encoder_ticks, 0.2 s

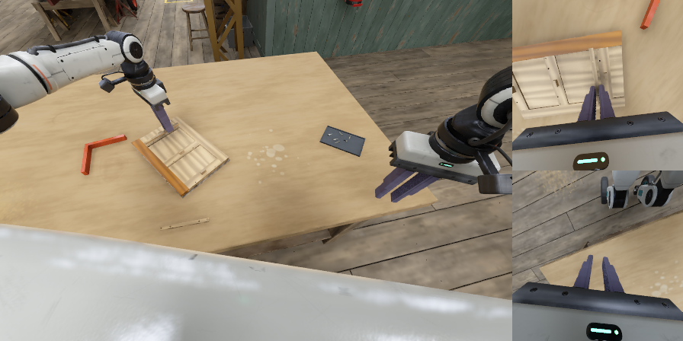R joints 92 65 -93 124 -90 89 -111, 371 -270 132, 0 0 -100, 18 98 0, 23. L joints 85 43 -96 56 92 -80 -22, 583 394 55, 0 1 -100, 57 82 1, 9. Torso joints 326. Base. Camera 140 10 522, 54 8 -84, 14 -99 0
3097,2791,995,3458,1030,3062,783,23,3014,2536,951,2681,3097,1142,1801,9,326,0,0,2048

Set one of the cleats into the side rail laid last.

3097,2791,995,3458,1030,3062,783,23,3008,2526,955,2647,3099,1144,1778,0,326,0,0,2048
